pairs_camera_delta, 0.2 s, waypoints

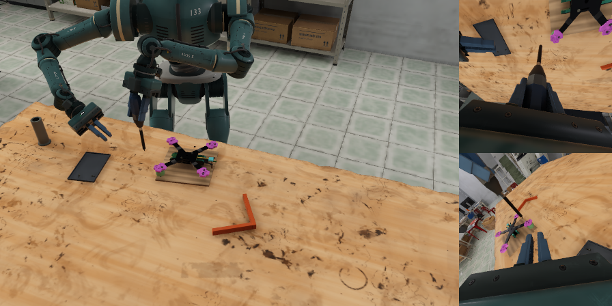R -418 -59 1293, 77 61 -20, -64 69 -34, 10. L -284 -116 1168, -25 93 28, 83 35 -42, 34. Base. Camera 905, 0 -77 -63

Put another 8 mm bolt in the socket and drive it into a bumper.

R: position x=-7 y=+13 z=-4 rotation rx=+15.5 ry=+5.0 rz=+3.4 grip=+1 | L: position x=+29 y=+24 z=+2 rotation rx=+0.1 ry=+0.1 rz=+0.0 grip=-34 | base forward=+0 left=+0 turn_left=+0.0
